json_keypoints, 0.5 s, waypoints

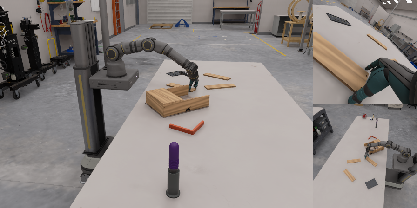R 599 38 14, -18 10 -98, 50 87 0, 55, tips 13 -6 104, 12 85 105, 5 37 59. Base. Camera 652 -1613 607, -17 90 -40, 98 18 -1
{"arm": {"points": [621.3, 25.9, 130.9, 580.7, 5.8, 13.6, 617.9, 70.7, 13.5], "thumb": [12.9, -6.5, 104.4], "index": [12.3, 84.9, 105.1], "middle": [5.3, 37.0, 59.0]}, "base": [0.0, 0.0, 0.000]}

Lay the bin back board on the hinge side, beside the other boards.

{"arm": {"points": [620.5, 25.9, 144.3, 580.0, 6.0, 27.0, 617.1, 70.7, 26.9], "thumb": [13.0, -6.5, 104.4], "index": [12.3, 84.7, 105.3], "middle": [5.4, 36.7, 61.6]}}
